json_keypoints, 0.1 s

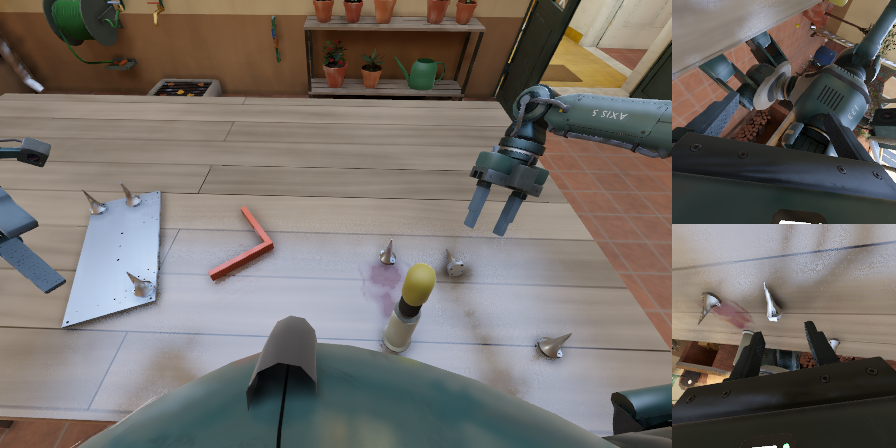R 426 -328 88, -48 35 -80, -19 -94 -30, 52. L 311 262 258, -58 -70 -42, -12 -44 89, 110. Base. Camera 107 -10 494, 66 -8 -75, -13 -99 0
{"right": {"points": [482.8, -370.6, 184.2, 432.2, -294.5, 98.5, 418.8, -362.0, 76.9]}, "left": {"points": [381.2, 345.1, 308.6, 303.8, 233.0, 316.3, 318.7, 290.0, 200.5]}, "base": [0.0, 0.0, 0.000]}

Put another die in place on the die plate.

{"right": {"points": [506.7, -326.6, 176.9, 439.1, -269.0, 88.5, 429.2, -339.8, 79.4]}, "left": {"points": [380.9, 345.2, 307.5, 303.5, 233.0, 315.3, 318.4, 290.1, 199.4]}}
